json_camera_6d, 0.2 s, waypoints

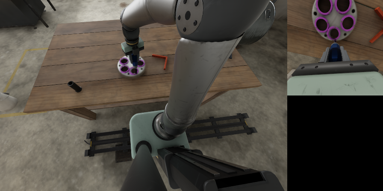R -57 -223 598, 0 40 92, 89 -42 19, 33. Base. Camera 631, 0 -40 -91
{"arm": {"position": [-0.057, -0.223, 0.598], "rotation": [-0.463, -0.811, 0.357, 0.886, -0.424, 0.187], "gripper": 0.033}, "base": [0.000, 0.000, 0.000]}

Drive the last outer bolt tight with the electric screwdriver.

{"arm": {"position": [-0.056, -0.220, 0.605], "rotation": [-0.461, -0.812, 0.358, 0.887, -0.424, 0.181], "gripper": 0.023}, "base": [0.000, 0.000, 0.000]}
